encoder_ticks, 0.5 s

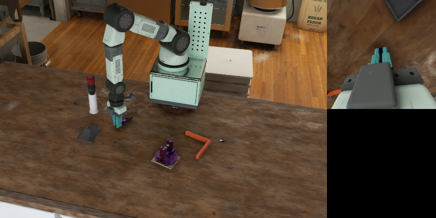R joints 37 53 0 128 2 0 -7, 274 -241 24, -1 0 -100, -54 -84 1, 10. Camera 1693 292 1228, -79 -17 -59, -23 97 3
2468,2649,2045,3503,2074,2045,1971,10

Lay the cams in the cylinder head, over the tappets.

2414,2564,2072,3444,2097,2260,1999,0
